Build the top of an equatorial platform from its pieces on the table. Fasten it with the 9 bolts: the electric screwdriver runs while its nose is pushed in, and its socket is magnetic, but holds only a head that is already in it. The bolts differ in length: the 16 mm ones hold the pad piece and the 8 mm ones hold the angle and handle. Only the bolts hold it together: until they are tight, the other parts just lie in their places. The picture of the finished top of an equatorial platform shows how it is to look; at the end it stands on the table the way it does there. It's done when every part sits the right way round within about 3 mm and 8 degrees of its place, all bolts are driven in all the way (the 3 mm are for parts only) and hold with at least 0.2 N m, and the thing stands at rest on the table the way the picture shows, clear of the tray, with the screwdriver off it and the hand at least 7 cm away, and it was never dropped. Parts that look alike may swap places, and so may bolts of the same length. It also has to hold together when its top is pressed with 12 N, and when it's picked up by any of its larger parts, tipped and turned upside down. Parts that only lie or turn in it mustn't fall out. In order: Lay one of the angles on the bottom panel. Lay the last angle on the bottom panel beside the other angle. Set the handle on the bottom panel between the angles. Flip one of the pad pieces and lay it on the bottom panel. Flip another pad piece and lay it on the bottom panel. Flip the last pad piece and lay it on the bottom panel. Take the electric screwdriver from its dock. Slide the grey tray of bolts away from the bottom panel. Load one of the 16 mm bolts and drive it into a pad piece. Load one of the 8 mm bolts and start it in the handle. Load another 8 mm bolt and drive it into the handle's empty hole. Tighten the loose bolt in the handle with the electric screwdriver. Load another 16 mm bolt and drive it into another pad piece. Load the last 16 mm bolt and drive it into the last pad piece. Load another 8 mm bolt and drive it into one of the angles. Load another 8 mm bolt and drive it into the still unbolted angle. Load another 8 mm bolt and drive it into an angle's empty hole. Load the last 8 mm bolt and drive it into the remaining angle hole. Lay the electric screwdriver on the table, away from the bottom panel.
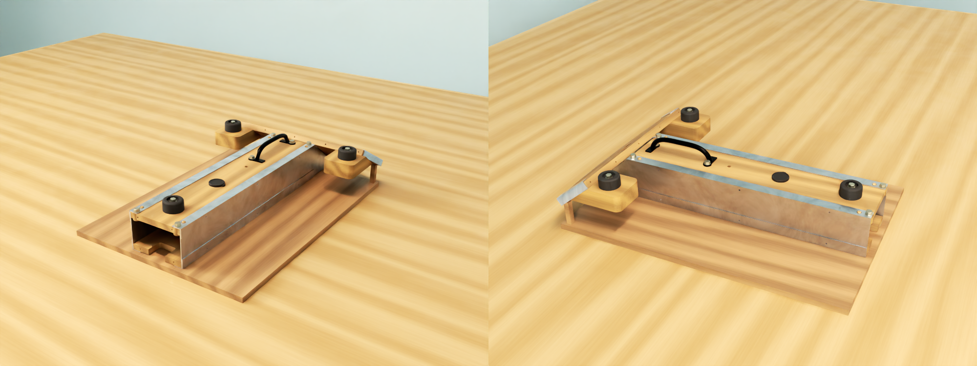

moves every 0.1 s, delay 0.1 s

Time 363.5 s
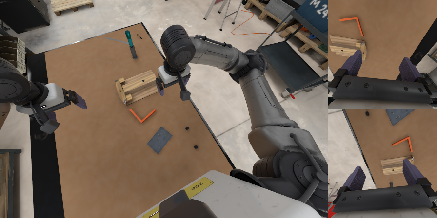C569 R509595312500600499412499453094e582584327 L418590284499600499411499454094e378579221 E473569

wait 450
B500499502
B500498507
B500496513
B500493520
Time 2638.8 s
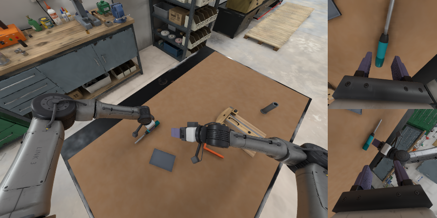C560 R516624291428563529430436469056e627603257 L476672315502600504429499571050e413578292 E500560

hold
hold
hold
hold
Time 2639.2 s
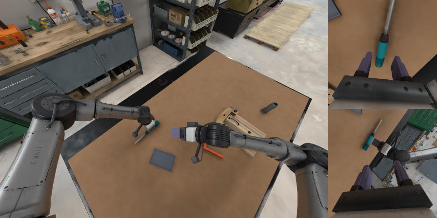C560 R516624291428563529430436469056e627603257 L476672315502600504429499571050e413578292 E500560

done
